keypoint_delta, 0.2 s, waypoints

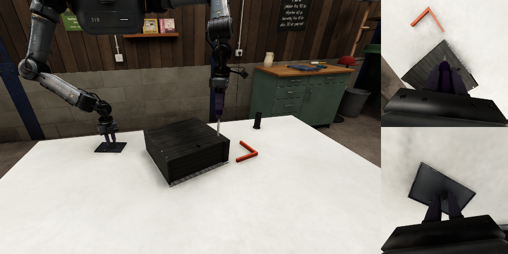R -454 550 880, -1 100 -1, 80 1 60, 20. L 119 284 739, 0 100 0, -35 0 -94, 27. Base. Camera 581, -1 46 89, 100 2 0

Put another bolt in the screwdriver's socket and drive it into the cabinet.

R500501500506499505494499495 L501500500509499525490499474
